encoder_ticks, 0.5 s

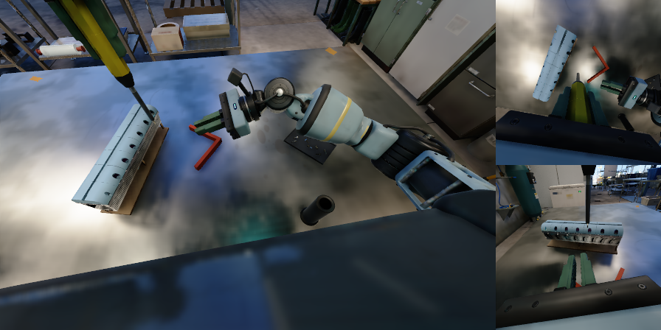R joints 92 28 -65 95 -68 43 -59, 529 59 891, -1 95 -31, 99 6 15, 10. L joints 148 29 -91 78 110 -106 51, 559 172 1068, -1 -1 -100, 0 -100 1, 30. Torso joints 320. Base. Camera 208 -11 1205, 51 -9 -85, -17 -99 0
3100,2364,1312,3127,1272,2541,1374,10,3731,2375,1018,2931,3297,846,2633,30,320,0,0,2048

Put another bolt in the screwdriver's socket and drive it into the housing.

3192,2513,1266,3187,1188,2747,1178,10,3702,2395,996,2761,3226,830,2431,0,320,0,0,2048
